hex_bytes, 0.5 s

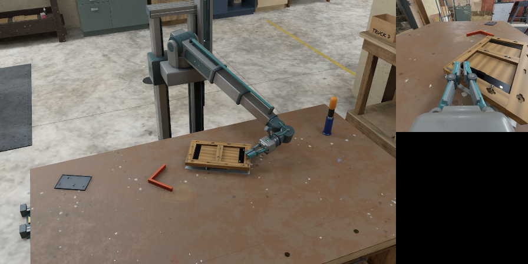R 227 1138 1467, -85 16 -50, -50 0 86, 6. Base. Camera 1209, -1 56 83, 100 2 0

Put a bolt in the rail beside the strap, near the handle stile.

7A480B812800800800FFF800800800
